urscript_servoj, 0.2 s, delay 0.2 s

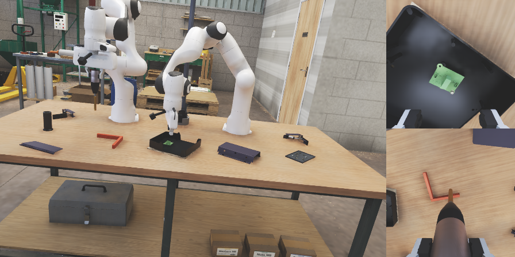R joints 18 -20 -21 139 -8 60 16, 499 -390 329, 0 0 -100, -24 -97 0, 37. L joints 100 37 -51 125 48 39 117, 428 -39 86, 0 0 -100, -98 -20 0, 60. Camera 1781 46 527, -95 2 -30, -1 99 10
servoj([0.3137, -0.3424, -0.3602, 2.4203, -0.1365, 1.0462, 0.2820]) # right
rq_move(137) # right
servoj([1.7411, 0.6469, -0.8837, 2.1872, 0.8291, 0.6881, 2.0477]) # left
rq_move(63) # left

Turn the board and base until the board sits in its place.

servoj([0.3137, -0.3435, -0.3598, 2.4186, -0.1365, 1.0489, 0.2821]) # right
rq_move(169) # right
servoj([1.7383, 0.6366, -0.8825, 2.1892, 0.8134, 0.6875, 2.0106]) # left
